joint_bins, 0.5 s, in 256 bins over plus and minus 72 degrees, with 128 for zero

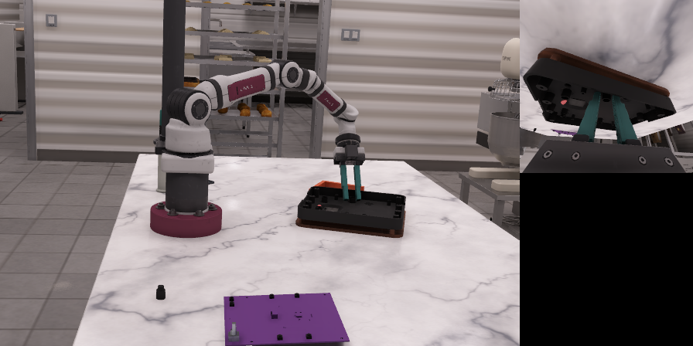R joints -36 71 51 -57 97 107, 446 181 38, 1 -57 -82, 100 0 1, 22. Camera -8 -1574 498, 11 97 -22, 99 -10 5

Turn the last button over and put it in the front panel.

130 120 137 128 126 129 71
